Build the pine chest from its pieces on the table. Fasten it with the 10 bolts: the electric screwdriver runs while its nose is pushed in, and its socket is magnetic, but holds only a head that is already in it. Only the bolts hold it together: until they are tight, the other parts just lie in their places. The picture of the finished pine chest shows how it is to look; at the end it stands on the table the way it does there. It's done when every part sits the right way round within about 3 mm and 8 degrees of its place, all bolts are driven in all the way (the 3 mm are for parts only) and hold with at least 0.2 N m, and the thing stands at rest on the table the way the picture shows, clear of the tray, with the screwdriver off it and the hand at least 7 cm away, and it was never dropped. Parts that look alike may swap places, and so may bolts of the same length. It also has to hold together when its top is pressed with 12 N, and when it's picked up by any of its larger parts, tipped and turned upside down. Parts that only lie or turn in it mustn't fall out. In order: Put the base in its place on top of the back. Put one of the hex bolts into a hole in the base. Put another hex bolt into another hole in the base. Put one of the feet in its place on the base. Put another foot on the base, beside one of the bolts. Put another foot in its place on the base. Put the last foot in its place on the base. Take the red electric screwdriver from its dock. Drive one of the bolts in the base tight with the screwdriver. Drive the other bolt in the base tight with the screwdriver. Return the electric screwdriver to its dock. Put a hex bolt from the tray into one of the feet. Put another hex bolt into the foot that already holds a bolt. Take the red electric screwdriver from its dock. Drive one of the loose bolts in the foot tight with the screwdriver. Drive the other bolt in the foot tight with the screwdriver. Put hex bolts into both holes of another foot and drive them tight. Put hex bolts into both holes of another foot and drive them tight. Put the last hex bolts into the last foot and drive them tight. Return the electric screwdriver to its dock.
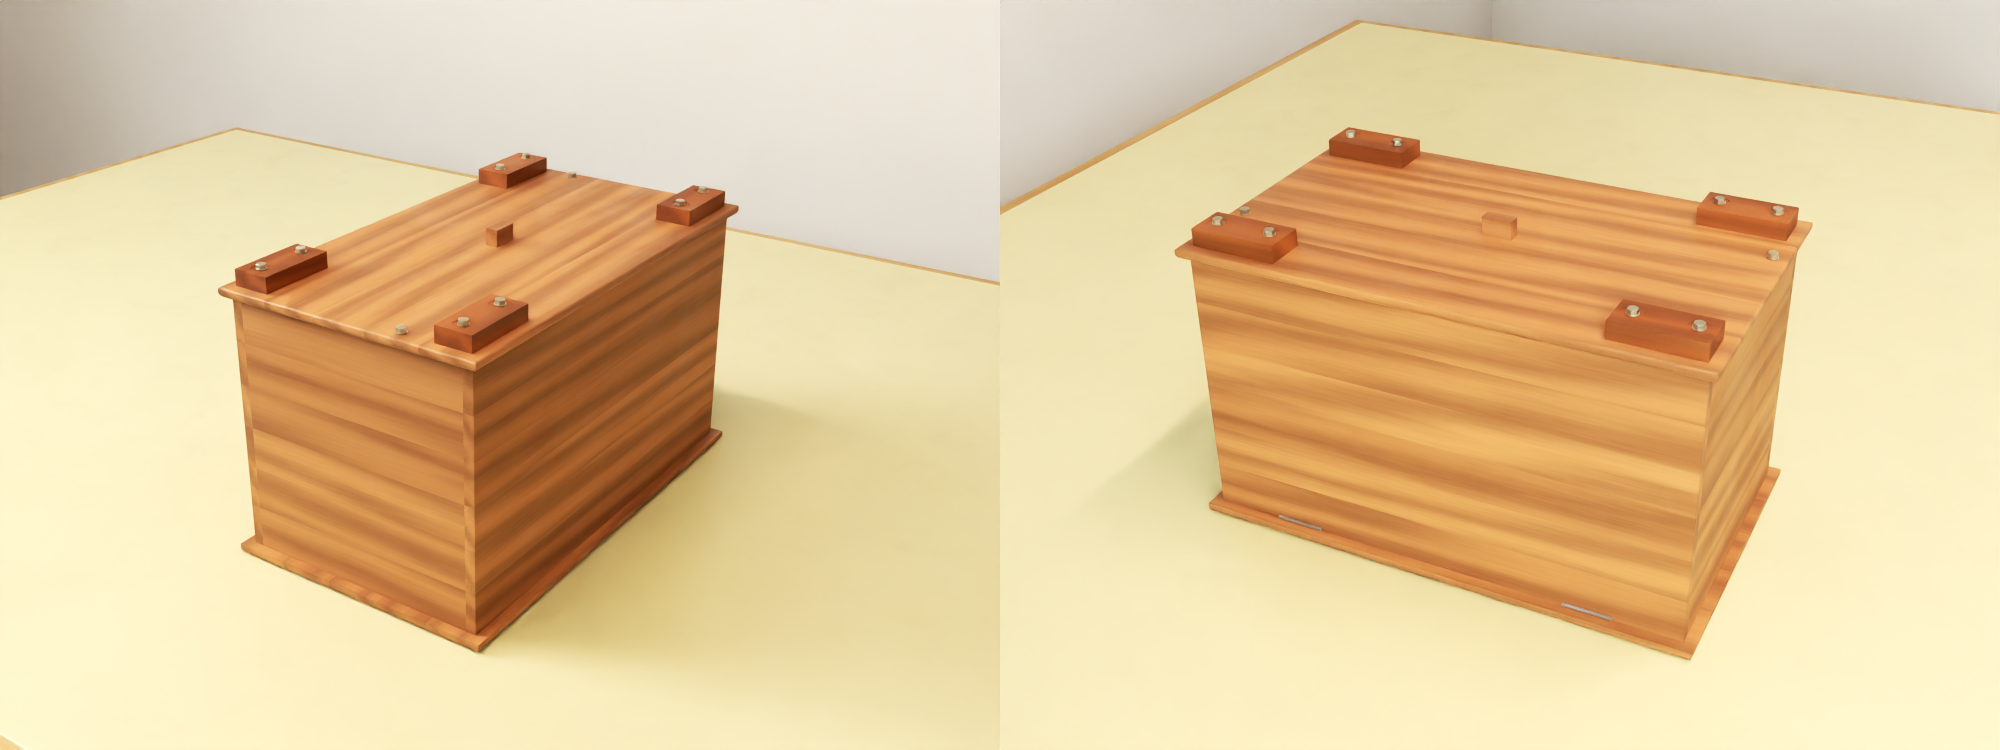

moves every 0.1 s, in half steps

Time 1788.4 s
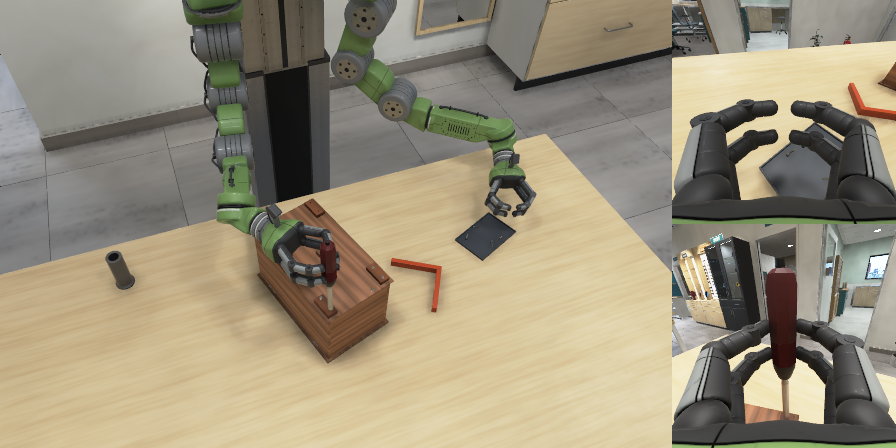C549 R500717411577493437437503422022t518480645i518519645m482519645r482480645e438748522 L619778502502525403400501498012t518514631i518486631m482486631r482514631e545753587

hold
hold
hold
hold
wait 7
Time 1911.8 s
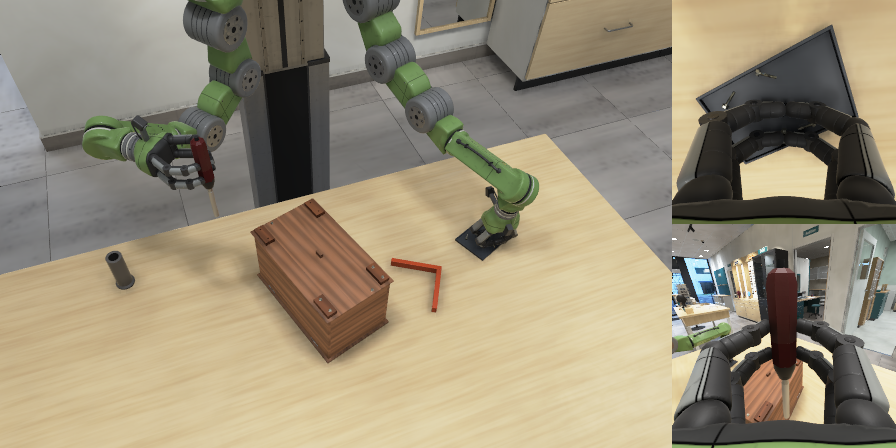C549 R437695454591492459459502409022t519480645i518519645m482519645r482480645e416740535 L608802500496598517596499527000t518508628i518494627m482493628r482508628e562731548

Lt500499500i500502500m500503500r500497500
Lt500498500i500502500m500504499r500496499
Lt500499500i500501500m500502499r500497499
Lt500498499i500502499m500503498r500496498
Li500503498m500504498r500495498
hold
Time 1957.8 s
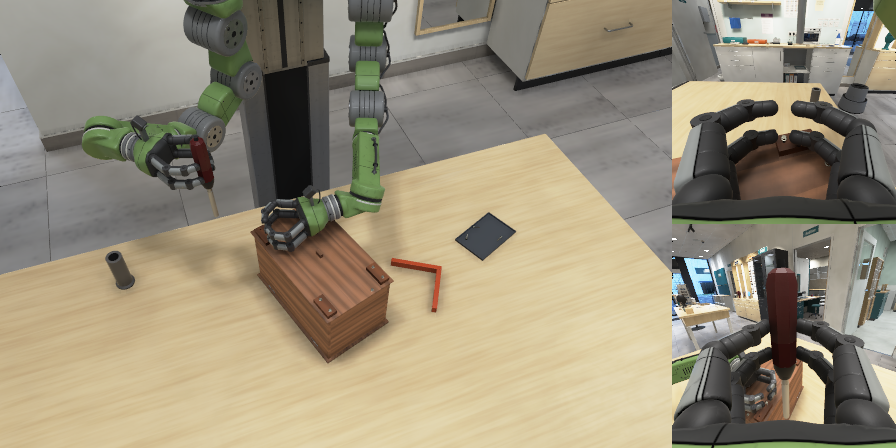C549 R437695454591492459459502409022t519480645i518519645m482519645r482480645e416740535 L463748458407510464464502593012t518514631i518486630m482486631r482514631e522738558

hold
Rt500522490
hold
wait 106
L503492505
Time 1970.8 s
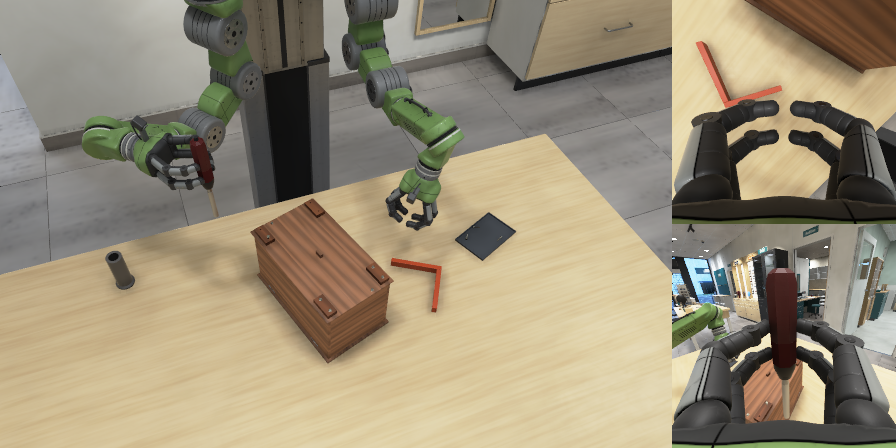C549 R437695454591492459459502409022t518480645i518519645m482519645r482480645e416740535 L549765482477596486412486546010t518513631i518487630m482487631r482513631e535723561

L596544530513482494500
L594544530507480497500
L592546529502478498500
L588550531498478498500
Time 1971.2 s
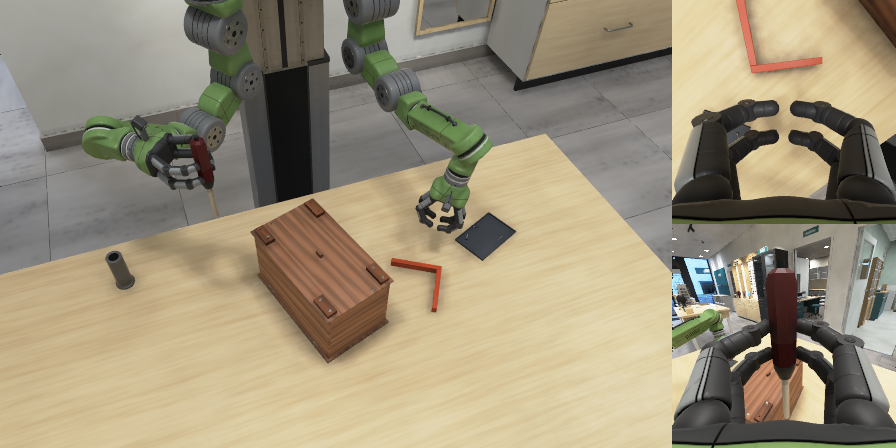C549 R437695454591492459459502409022t518480645i518519645m482519645r482480645e416740535 L569775488480597488406485532010t518513631i518487630m482487631r482513630e542725561

L586552530498476498500
L582556530498474498500
L579560527498472498500
L569560523498472498500
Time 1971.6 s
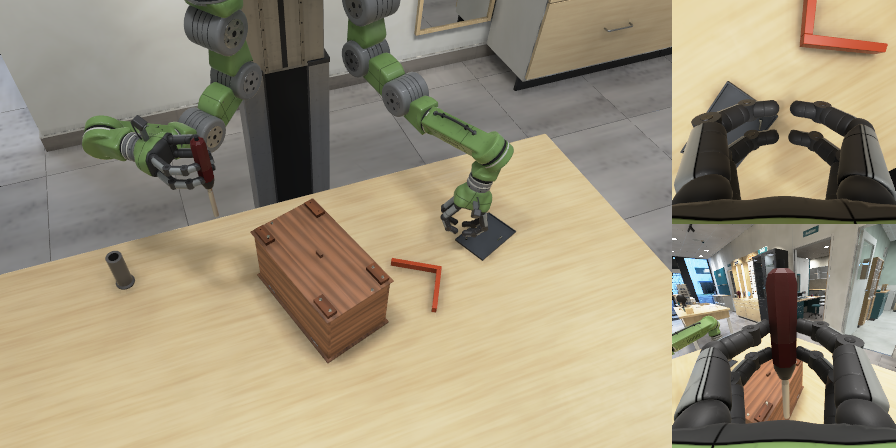C549 R437695454591492459459502409022t518480645i518519645m482519645r482480645e416740535 L586787493483597484402486514010t518513631i518487630m482487631r482513630e547730563

L556556519498476498500
L536544514498484498500
L521530508498490498500
L510514502
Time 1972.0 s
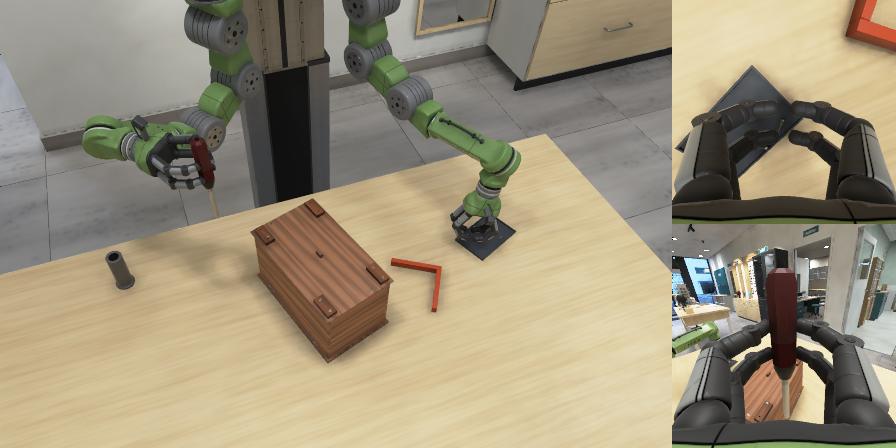C549 R437695454591492459459502409022t518480645i518519645m482519645r482480645e416740535 L593795495486597482401486503010t518513631i518487630m482487631r482513630e550733564

hold
L500498502500500500500
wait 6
L500500502
hold
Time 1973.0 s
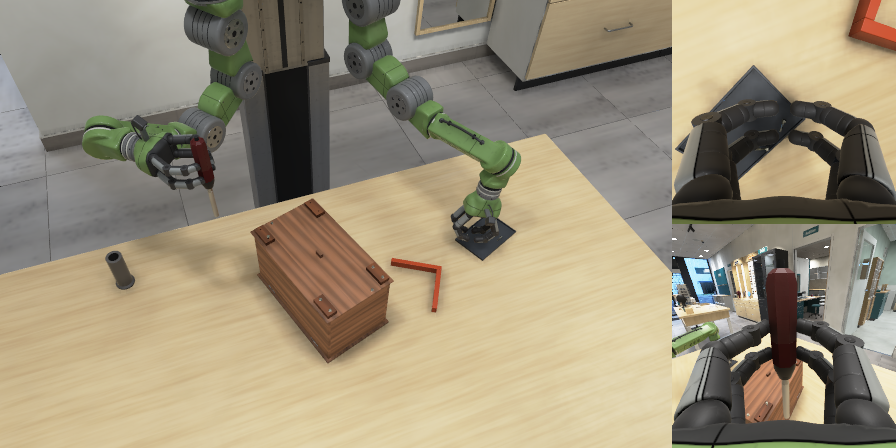C549 R437695454591492459459502409022t518480645i518519645m482519645r482480645e416740535 L593796495486597482401486503010t518513631i518487630m482487631r482513630e551733564

hold
L500498502
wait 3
Rm499466482
Ri499466482m499466482
Ri499466482m499466482
Ri499466482m499466482
Ri499466482m499466482
Ri499466482m499466482
Ri499466482m499466482
Ri499466482m499466482
Ri499466482m499466482
Ri499466482m499466482
Ri499466482m499466482
Ri499466482m499466482
Ri499466482m499466482
Ri499466482m499466482
Ri499466482m499466482
Ri499466482m499466482
Ri499466482m499466482
Ri499466482m499466482
Ri499466482m499466482
Ri499466482m499466482
Ri499466482m499466482
Ri499466482m499466482
Ri499466482m499466482
Ri499466482m499466482
Ri499466482m499466482r499534483
Ri499466482m499466482r499534483
Ri499466482m499466482
Ri499466482m499466482
Ri499466482m499466482
Ri499466482m499466482
Ri499466482m499466482
Ri499466482m499466482
Ri499466482m499466482
Ri499466482m499466482
Ri499466482m499466482
Ri499466482m499466482
Ri499466482m499466482
Ri499466482m499466482
Ri499466482m499466482
Ri499466482m499466482
Ri499466482m499466482r499534483
Ri499466482m499466482r499534483
Ri499466482m499466482r499534483
Ri499466482m499466482r499534483
Ri499466482m499466482r499534483
Ri499466482m499466482r499534483
Ri499466482m499466482r499534483
Ri499466482m499466482r499534483
Ri499466482m499466482r499534483
Ri499466482m499466482r499534483
Ri499466482m499466482r499534483
Ri499466482m499466482r499534482
Ri499466482m499466482r499534482
Ri499466482m499466482r499534483
Ri499466482m499466482r499534483
Ri499466482m499466482r499534483
Ri499466482m499466482r499534482
Ri499466482m499466482r499534482
Ri499466482m499466482r499534483 L500500502
Ri499466482m499466482r499534483 L500504502
Ri499466482m499466482r499534483 L500510502
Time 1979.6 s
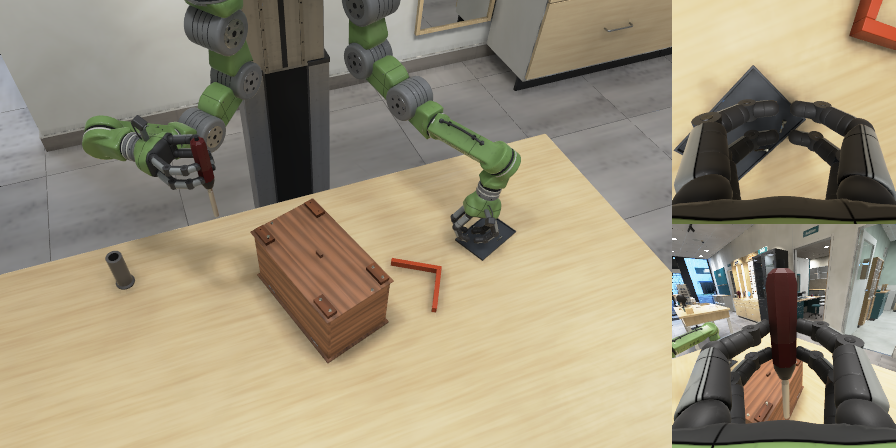C549 R437695454591492459459502409022t518480645i518519645m482519645r482480645e416740535 L593796495486597482401486503010t518513631i518487630m482487631r482513630e551734564

Ri499466482m499466482r499534482 L500518500
Ri499466482m499466482r499534482 L500524500
Ri499466482m499466482r499534483 L500522500
Ri499466482m499466482r499534483 L500516500
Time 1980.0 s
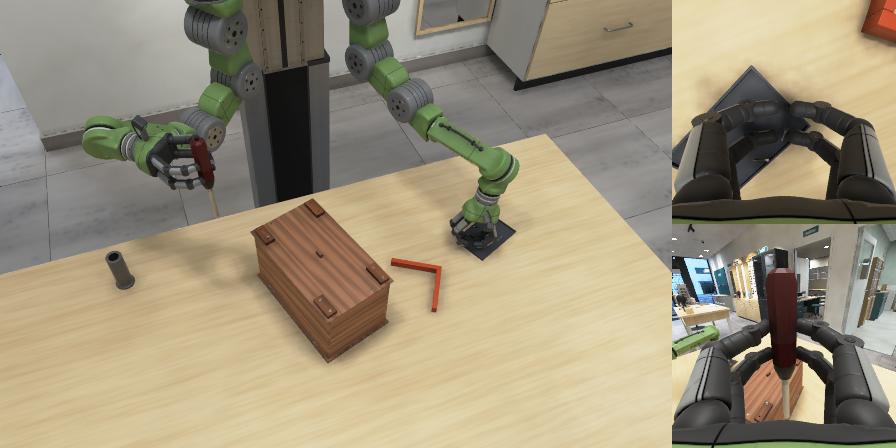C549 R437695454591492459459502409022t518480645i518519645m482519645r482480645e416740535 L593801495486597483401486503010t518513631i518487630m482487631r482513630e551735563

Ri499466482m499466482r499534483 L500512502
Ri499466482m499466482r499534482 L499510504
Ri499466482m499466482r499534482 L497510504m500499501
Ri499466482m499466482r499534483 L497510504m500498502
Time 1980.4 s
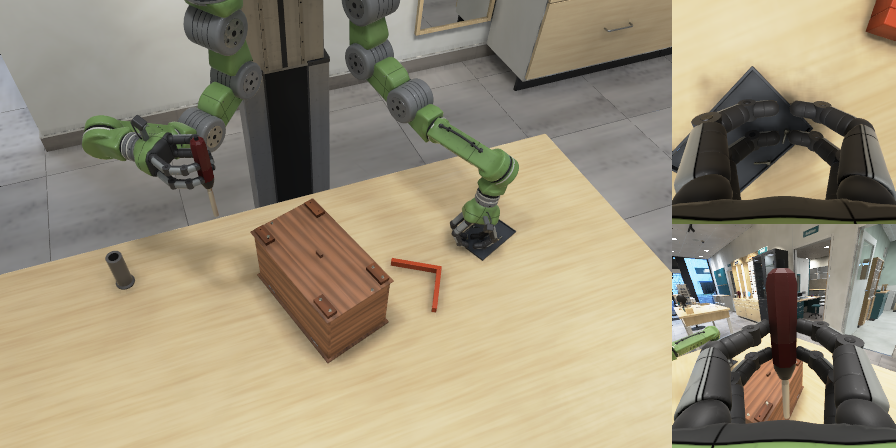C549 R437695454591492459459502409022t518480645i518519645m482519645r482480645e416740535 L594802495486597482401487503010t518513631i518487630m482488628r482513630e551735563

Ri499466482m499466482r499534483 L497510504t500498499i500503499m500501501r500497499
Ri499466482m499466482r499534483 Lt500496498i500506497m500504500r500494497
Ri499466482m499466482r499534482 Lt500495497i500507496m500505499r500492496
Ri499466482m499466482r499534482 Lt500496498i500506497m500505499r500493497
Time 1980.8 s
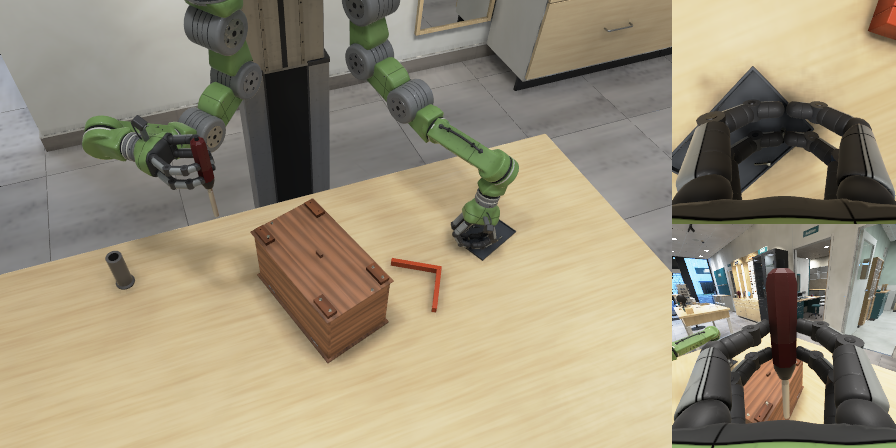C549 R437695454591492459459502409022t518480645i518519645m482519645r482480645e416740535 L594802495486598483401487503000t518509628i518493627m482492627r482507628e551735563

Ri499466482m499466482r499534483 Lt500497499i500505498m500504499
Ri499466482m499466482r499534483 Lt500499501i500501501m500502501r500498500
Ri499466482m499466482r499534482 Lt500498500i500502500m500504500r500497499
Ri499466482m499466482r499534482 Li500503499r500496498
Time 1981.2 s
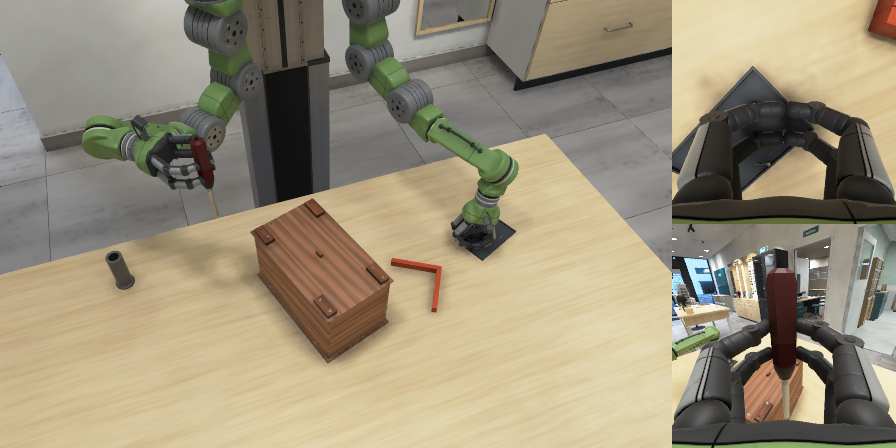C549 R437695454591492459459502409022t518480645i518519645m482519645r482480645e416740535 L594802495487598482401487503000t518507629i518494628m482492627r482507629e551735563

Ri499466482m499466482r499534483 Lt500497499i500505499m500506499r500494498
Ri499466482m499466482r499534483 Lt500498500i500502500m500503500r500497499
Ri499466482m499466482r499534482 Lt500497499i500503499m500505499r500495498
Ri499466482m499466482r499534482 Lt500497498i500504497m500506498r500494497
Ri499466482m499466482r499534482
Ri499466482m499466482r499534483 Li500504498
Ri499466482m499466482r499534483
Ri499466482m499466482r499534482
Ri499466482m499466482r499534482
Ri499466482m499466482r499534482
Ri499466482m499466482r499534483
Ri499466482m499466482r499534483
